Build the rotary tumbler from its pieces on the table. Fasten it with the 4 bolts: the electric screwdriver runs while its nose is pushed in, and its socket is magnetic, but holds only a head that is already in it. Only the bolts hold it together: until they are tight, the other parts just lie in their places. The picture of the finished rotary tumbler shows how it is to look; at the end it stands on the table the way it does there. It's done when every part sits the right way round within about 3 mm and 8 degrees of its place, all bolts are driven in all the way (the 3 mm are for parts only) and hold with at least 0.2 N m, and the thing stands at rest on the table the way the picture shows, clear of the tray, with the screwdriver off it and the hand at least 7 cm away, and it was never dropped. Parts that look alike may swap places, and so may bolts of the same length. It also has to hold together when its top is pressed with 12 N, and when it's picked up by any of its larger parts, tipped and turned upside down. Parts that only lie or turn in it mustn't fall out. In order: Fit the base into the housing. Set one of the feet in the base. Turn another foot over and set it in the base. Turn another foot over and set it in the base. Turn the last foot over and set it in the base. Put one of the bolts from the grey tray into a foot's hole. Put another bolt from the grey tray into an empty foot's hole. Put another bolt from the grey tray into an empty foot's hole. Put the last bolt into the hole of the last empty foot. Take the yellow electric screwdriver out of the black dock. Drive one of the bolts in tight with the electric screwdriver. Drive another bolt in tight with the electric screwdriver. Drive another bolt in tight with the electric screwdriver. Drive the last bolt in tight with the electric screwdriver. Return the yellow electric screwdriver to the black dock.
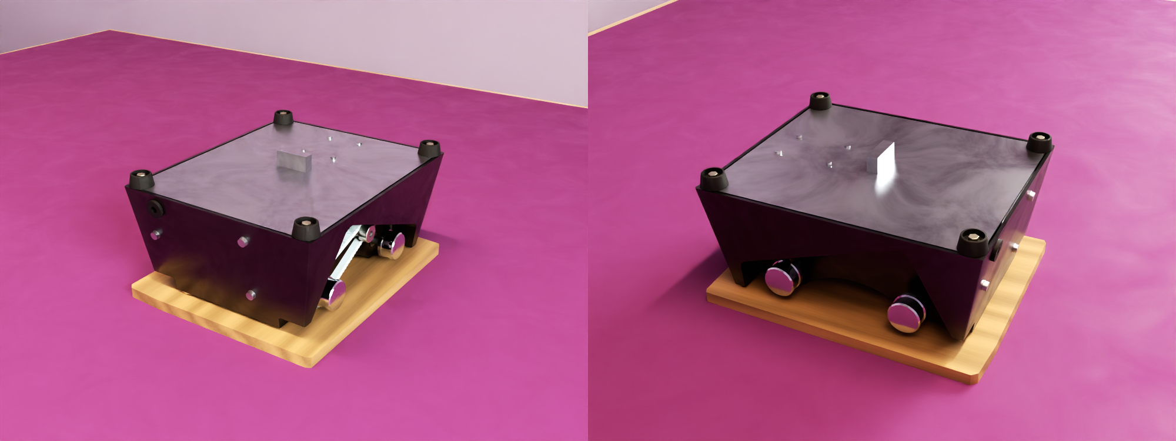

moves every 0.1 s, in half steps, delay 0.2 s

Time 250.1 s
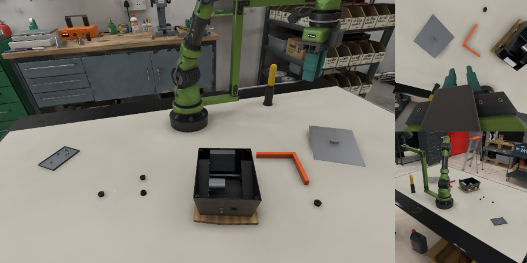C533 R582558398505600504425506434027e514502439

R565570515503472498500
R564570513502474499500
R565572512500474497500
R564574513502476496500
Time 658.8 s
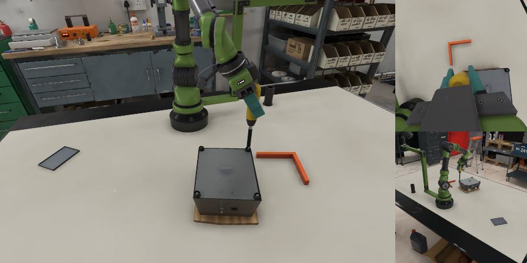C533 R541572380551586500500500400035e491496450

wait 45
R498500501
hold
R499500498
hold
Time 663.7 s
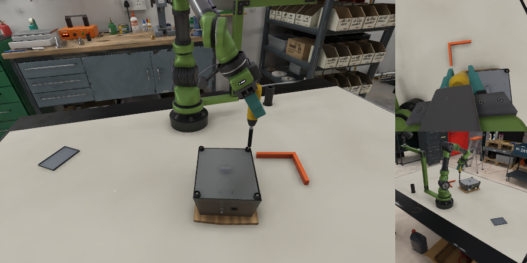C533 R542572380551586500500500400035e491496450

R500502500
hold
hold
hold
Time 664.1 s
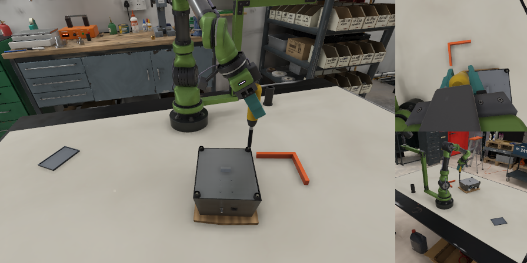C533 R542572380551586500500500400035e491496449

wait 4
R500500500
hold
hold
hold
R498498501
hold
R498500501
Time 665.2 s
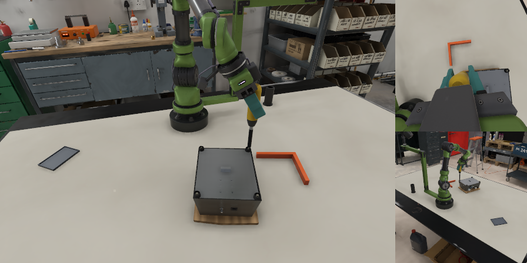C533 R542572380551586500500500400035e491496450

hold
hold
R499500498
hold
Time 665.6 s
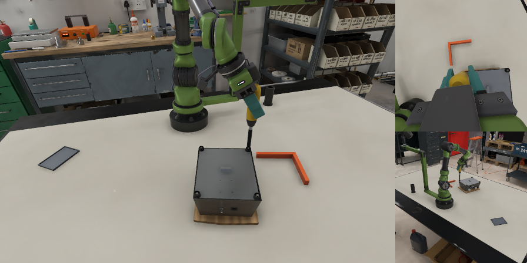C533 R541572380551586500500500400035e491496450

hold
R498500501
hold
R500500500
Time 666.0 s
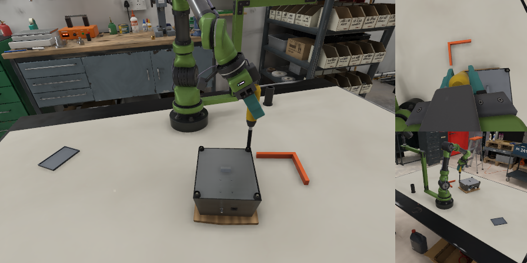C533 R541572380551586500500500400035e491496450

R500500500
R500500500
R500500500
R500502500
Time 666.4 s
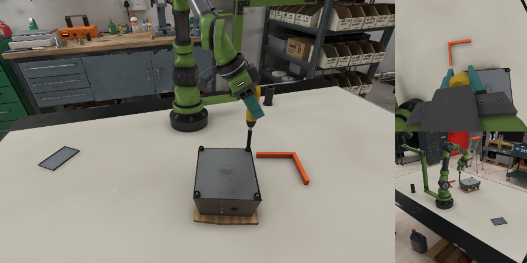C533 R541573380551586500500500400035e491496450

hold
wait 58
R500506500
hold
R501506502
